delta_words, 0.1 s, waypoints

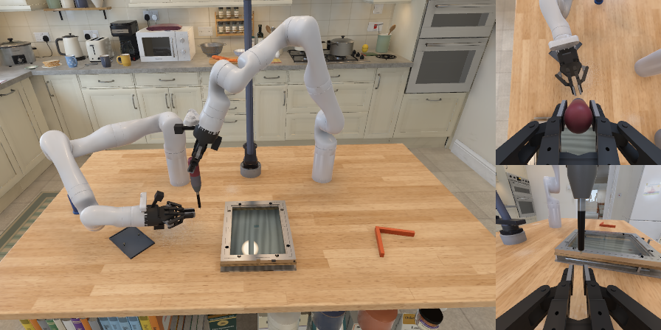R -229 718 855, 96 15 25, 25 0 -97, 14. L -187 512 863, -42 91 0, 1 1 100, 34. Camera 798, -1 52 86, 100 2 0

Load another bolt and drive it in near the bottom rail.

R left 45 up 4 near 14 tipnear 7 ccw 6 tipleft 8 close 14 L right 39 up 18 near 19 tipaway 0 close 34
